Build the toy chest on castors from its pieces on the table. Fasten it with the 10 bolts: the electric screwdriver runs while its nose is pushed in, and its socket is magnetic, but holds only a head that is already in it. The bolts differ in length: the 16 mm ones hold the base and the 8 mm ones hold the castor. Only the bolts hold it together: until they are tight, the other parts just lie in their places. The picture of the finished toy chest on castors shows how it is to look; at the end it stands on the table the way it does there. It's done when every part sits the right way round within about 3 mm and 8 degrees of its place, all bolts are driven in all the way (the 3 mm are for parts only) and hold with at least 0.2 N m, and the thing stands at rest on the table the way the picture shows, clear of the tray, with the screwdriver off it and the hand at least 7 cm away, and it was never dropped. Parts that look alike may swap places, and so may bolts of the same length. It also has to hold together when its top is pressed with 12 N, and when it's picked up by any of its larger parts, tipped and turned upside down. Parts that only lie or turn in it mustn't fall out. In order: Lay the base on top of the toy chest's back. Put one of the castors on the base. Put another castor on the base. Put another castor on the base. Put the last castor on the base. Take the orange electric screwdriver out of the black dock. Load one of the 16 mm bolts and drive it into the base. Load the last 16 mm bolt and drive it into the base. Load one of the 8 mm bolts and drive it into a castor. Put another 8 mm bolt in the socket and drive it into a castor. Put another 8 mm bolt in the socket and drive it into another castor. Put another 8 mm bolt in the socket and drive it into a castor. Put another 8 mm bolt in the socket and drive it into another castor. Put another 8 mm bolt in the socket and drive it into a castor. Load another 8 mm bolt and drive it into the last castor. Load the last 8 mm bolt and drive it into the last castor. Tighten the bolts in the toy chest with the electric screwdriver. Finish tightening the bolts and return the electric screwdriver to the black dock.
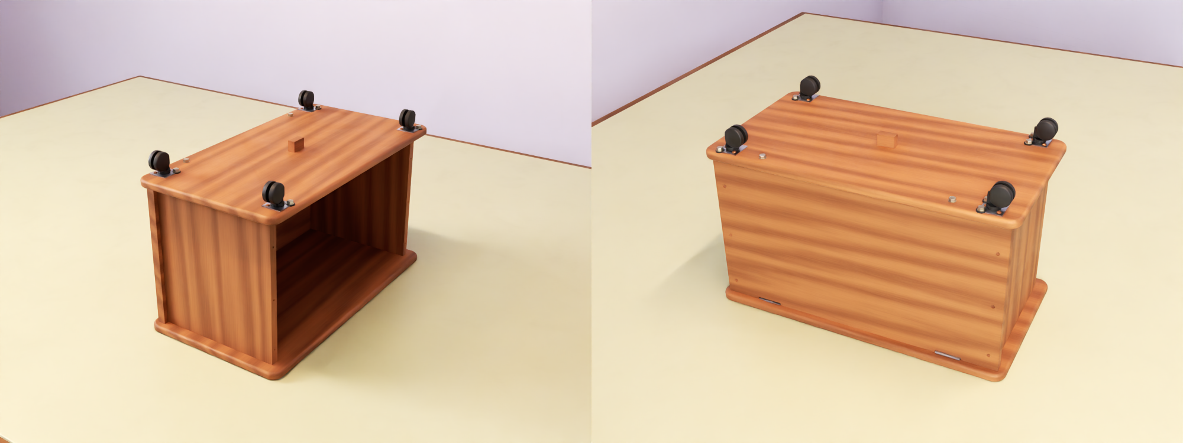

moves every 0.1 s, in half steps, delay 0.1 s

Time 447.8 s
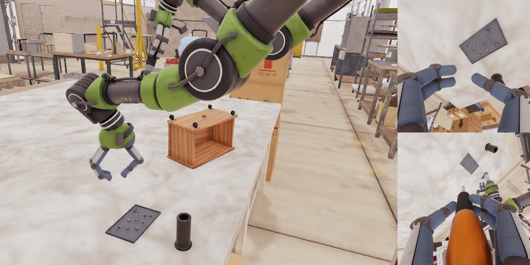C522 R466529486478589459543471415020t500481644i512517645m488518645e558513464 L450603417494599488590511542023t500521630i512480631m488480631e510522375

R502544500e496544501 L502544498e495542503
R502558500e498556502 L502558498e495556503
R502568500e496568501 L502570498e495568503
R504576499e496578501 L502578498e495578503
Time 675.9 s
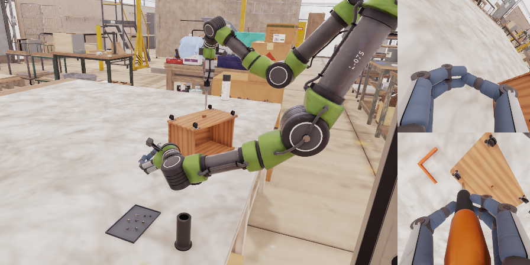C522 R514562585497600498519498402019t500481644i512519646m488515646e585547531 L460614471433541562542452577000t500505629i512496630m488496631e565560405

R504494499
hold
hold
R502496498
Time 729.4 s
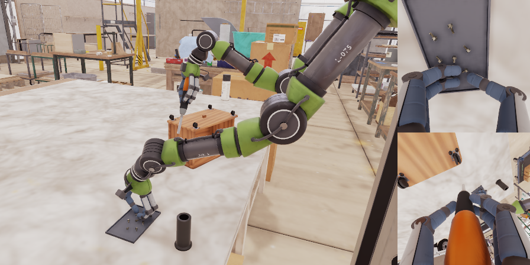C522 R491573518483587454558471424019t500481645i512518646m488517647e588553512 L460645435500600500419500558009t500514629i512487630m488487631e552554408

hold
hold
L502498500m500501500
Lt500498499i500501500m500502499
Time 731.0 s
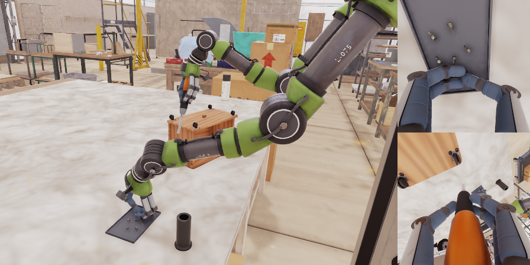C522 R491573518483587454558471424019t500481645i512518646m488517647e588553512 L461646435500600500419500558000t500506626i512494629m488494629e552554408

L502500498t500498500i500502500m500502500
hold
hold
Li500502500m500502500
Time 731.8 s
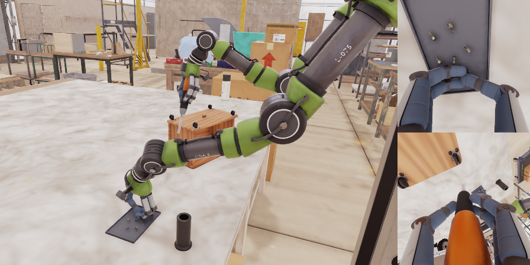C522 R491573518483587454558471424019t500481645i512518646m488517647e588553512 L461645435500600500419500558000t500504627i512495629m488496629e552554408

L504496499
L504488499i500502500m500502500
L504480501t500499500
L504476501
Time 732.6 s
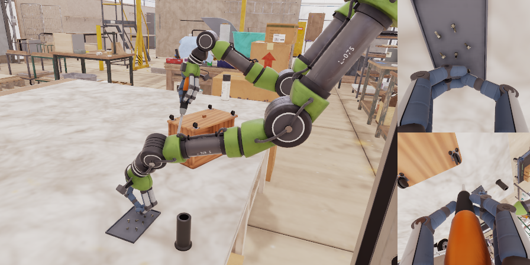C522 R491573518483587454558471424019t500481645i512518646m488517647e588553512 L461640435500600500418500558000t500504628i512496630m488496630e555555407

hold
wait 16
L502496498
L502488498
L506476509501506504500
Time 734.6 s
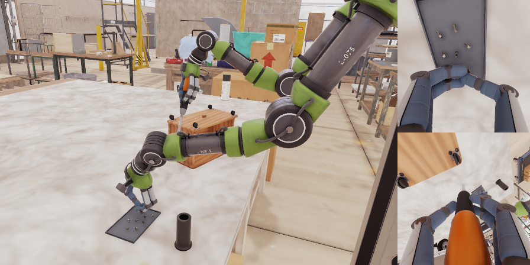C522 R491573518483587454558471424019t500481645i512518646m488517647e588553512 L461640435500600500418500557000t500504628i512496630m488496630e556556407

L516464534508522514500
L528456565515540525500
L539454591521560537500
L546454611528570546500
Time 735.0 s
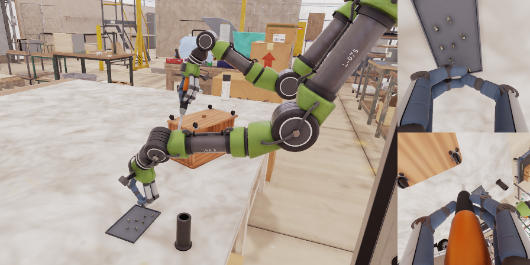C522 R491573518483587454558471424019t500481645i512518646m488517647e588553512 L463635440494600504425493565000t500504628i512496630m488496630e561558407

L550456620529578550500
L550458620530578553500
L550460618532580553500
L550460618533580551500
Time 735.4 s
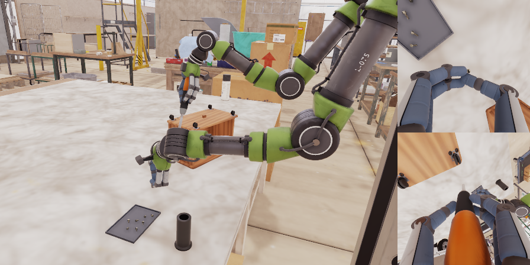C522 R491572518483587454558471424019t500481645i512518646m488517647e588553512 L470627460474593527464465587000t500504628i512496630m488496630e572562406

L548458619533580551500
L550456622533580551500
L552456622533580551500
L549456615532574547500
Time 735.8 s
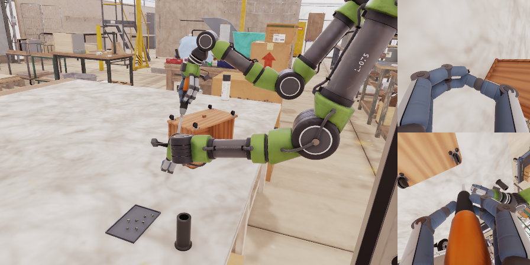C522 R491573518483587454558471424019t500481645i512518646m488517647e588553513 L479620480468576556518447583000t500504628i512496630m488496630e572562407

L540454599525560538500
L528456575517540526500
L518464544509522514500
L512476521
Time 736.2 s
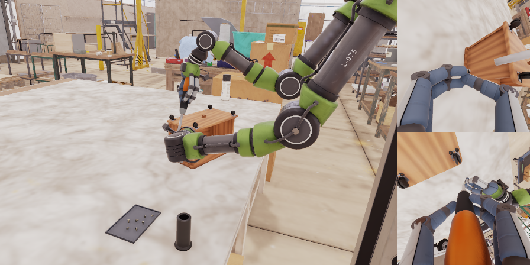C522 R491573518483587454558471424019t500481645i512518646m488517647e588553512 L486613498476559577558445560000t500504628i512496630m488496630e563558413

L507486505
hold
hold
hold
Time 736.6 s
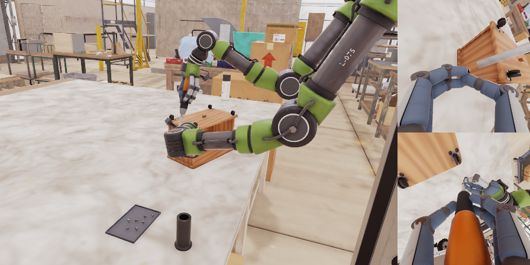C522 R491573518483587454558471424019t500481645i512518646m488517647e588553512 L487610501478557579562445556000t500504628i512496630m488496630e563558414

hold
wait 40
R502498498500504498500
R502498498498514491500
R503500496497526485500
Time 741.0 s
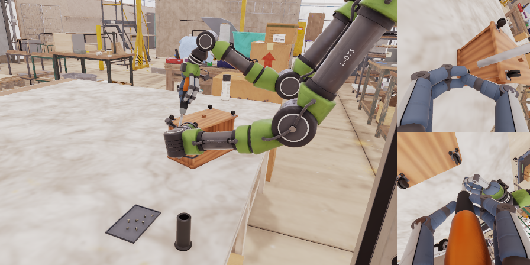C522 R491573518483588455557471423019t500481645i512518646m488517647e588553512 L487610501478557579562445556000t500504628i512496630m488496630e563558414

R502502498496534481500
R502504498496536479500
R502504498496536479500
R502504498496536479500
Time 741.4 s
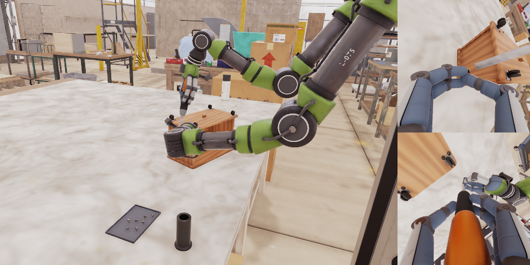C522 R491574518484588455538463415019t500481645i512518646m488517647e585551512 L487610501478557579562445556000t500504628i512496630m488496630e563558414

R502504498496536479500
R502502498496534481500
R503504496
R503506496
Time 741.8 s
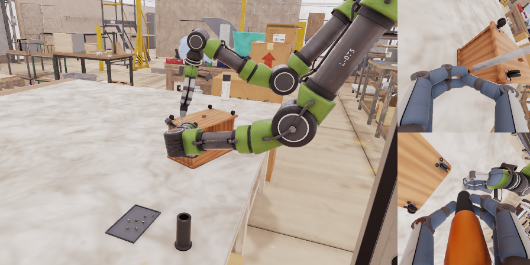C522 R491575518485588456515458411019t500481645i512518646m488517647e582549512 L487610501478557579562445556000t500504628i512496630m488496630e563558414

R501504496
R501504496500502500500
hold
R502500498500498502500
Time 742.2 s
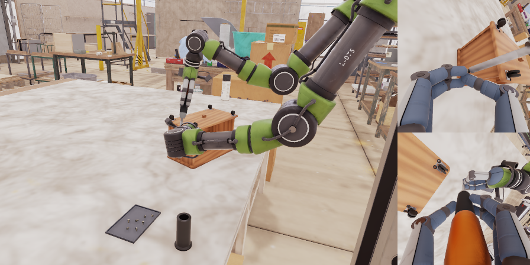C522 R491576517485588456512457410019t500481645i512518646m488517647e581549511 L487610501478557579562445556000t500504628i512496630m488496630e563558414

R502498500501488506500
R502498502502484509500
R502498500500498500500
R502498498498516491500
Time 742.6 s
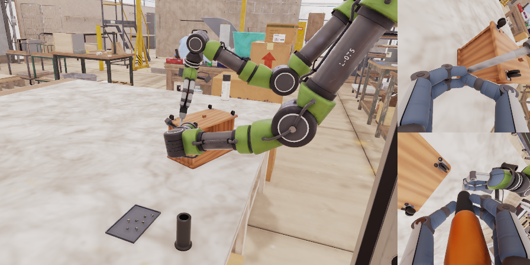C522 R490577517485588456518458411019t500481645i512518646m488517647e582549511 L487610501478557579562445556000t500504628i512496630m488496630e563558414

R503496496496528487500
R505496497498524489500
R507496497500504498500
R506498499503484507500
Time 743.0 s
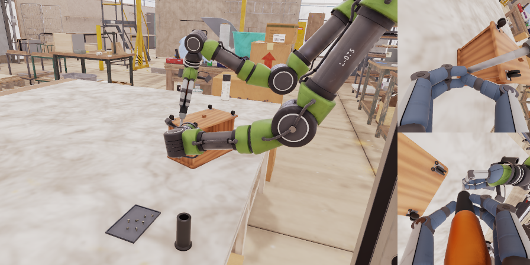C522 R491577517485588456504456410019t500481645i512518646m488517647e580548511 L487610501478557579562445556000t500504627i512496630m488496630e563558414

R504500503503470515500
R502500502504472513500
R500500500502494502500
R500498498498516491500
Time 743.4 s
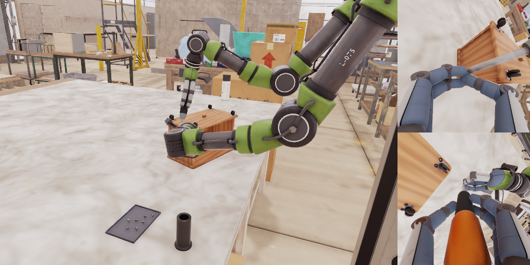C522 R491577517486588455520458411019t500481645i512518646m488517647e582549511 L487610501478557579562445556000t500504628i512496630m488496630e563558414

R500498498498522489500
R502498498498518491500 Lt500499500
hold
hold
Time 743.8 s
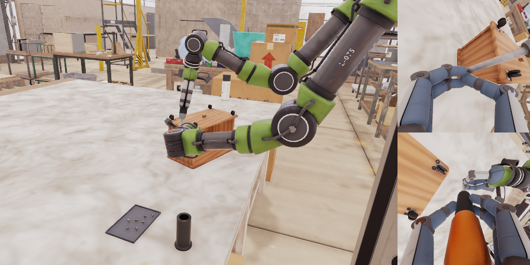C522 R490577517485588455508456410019t500481645i512518646m488517647e581548511 L487610501478557579562445556000t500504628i512496630m488496630e563558414

hold
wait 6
L500498498t500500501
L498500498m500501500
L498504498
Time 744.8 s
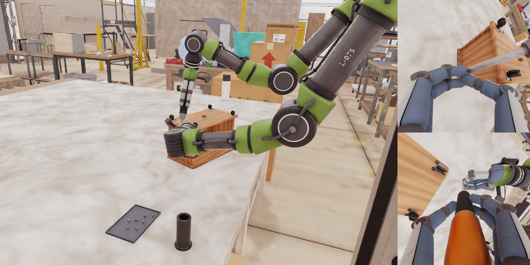C522 R491577517485588456507456410019t500481645i512518646m488517647e581548511 L487610501478557579562445556000t500504628i512496630m488496630e563558414

L499508496t500501501i500500499
L497512493
L497512493
Rt500520492 L497512493i500500501
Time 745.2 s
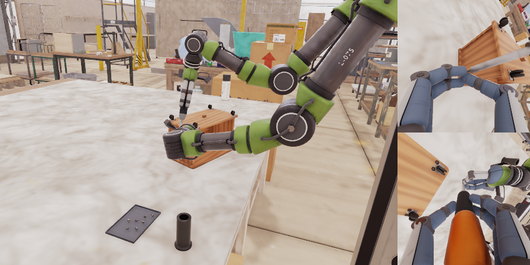C522 R491577517485588456507456410019t500481645i512518646m488517647e581548511 L486611500478557579562445556000t500505629i512496630m488495631e562557414

L502498498
L504492501
hold
hold
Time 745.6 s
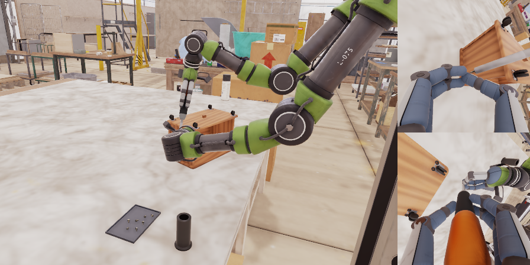C522 R491577517485588456507456410019t500481645i512518646m488517647e581548511 L486612500478557579562445556000t500505629i512496631m488495631e561557414

hold
hold
L502500498
L505504497
L507510493
